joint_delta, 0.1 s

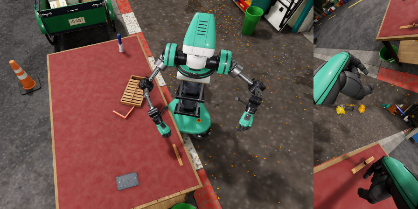R joints 58 32 -37 83 68 -73 -27, 610 -131 104, 2 4 -100, 57 82 5, 14, tips 15 26 125, 15 67 125, 6 44 75, -10 40 66, -21 39 59. L joints 54 61 -15 103 70 -88 7, 541 350 262, 0 -1 -100, -96 26 0, 14, tips 15 -26 124, 15 -67 126, 6 -43 75, -10 -40 66, -21 -39 59. Torso joints 205. Base. Camera 1345 -19 1579, -55 -13 -83, -21 98 -2

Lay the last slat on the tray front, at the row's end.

R533436469447411538598501t500500500i499500500m500500500r500500499l500500500 L499500500500501500500500t500500500i500500499m500500500r500500499l500500500
